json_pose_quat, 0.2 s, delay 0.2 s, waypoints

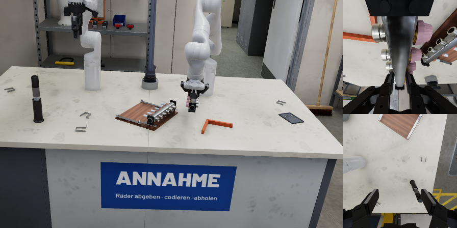R 390 -342 1152, 0 0 -100, 100 0 0, 85. L 451 209 914, -56 9 -82, -15 -99 0, 26. Camera 2093 -18 1566, -90 7 -42, 4 100 7
{"right": {"position": [0.390, -0.342, 1.152], "rotation": [0.001, -0.707, -0.708, 0.000], "gripper": 0.085}, "left": {"position": [0.451, 0.209, 0.914], "rotation": [0.025, -0.951, 0.073, 0.298], "gripper": 0.026}}

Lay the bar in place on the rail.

{"right": {"rotation": [0.001, -0.704, -0.710, 0.000]}, "left": {"position": [0.419, 0.077, 0.916], "rotation": [0.049, -0.940, 0.161, 0.298], "gripper": 0.000}}
